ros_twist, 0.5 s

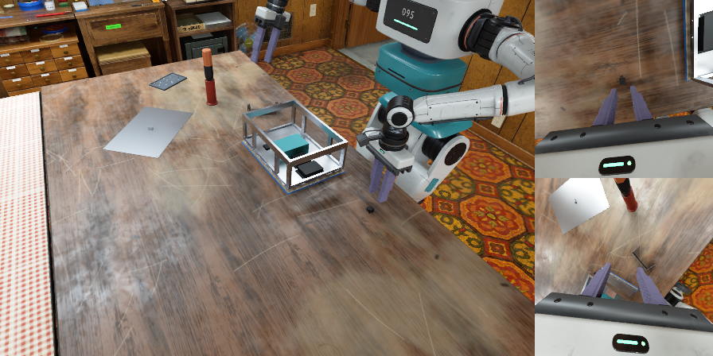R 496 -298 997, 31 -1 -95, -89 -34 -29, 61. L 429 314 827, 0 -1 -100, -6 -100 1, 31. Base. Camera 1038 854 1522, -34 -68 -65, -90 44 0

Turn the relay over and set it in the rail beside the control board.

right_twist: {linear: {x: 0.000, y: 0.000, z: 0.000}, angular: {x: 0.00, y: 0.00, z: 0.00}}
right_gripper: {position: 0.061}
left_twist: {linear: {x: -0.002, y: 0.004, z: -0.006}, angular: {x: 0.01, y: 0.00, z: 0.03}}
left_gripper: {position: 0.031}
cmd_vel: {linear: {x: 0.000, y: 0.000}, angular: {z: 0.000}}
